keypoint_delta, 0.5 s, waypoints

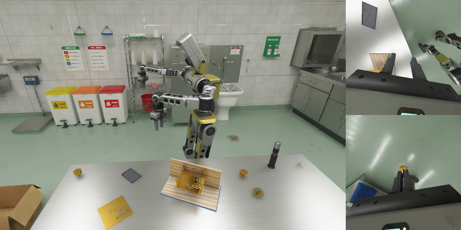R -325 607 1925, -5 100 4, 60 0 80, 5. L -92 602 1039, 0 100 0, 56 0 83, 41. Base. Camera 1650, 0 44 90, 100 0 0

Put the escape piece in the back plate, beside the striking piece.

R501499499502500505496500496 L499500500 B354499502
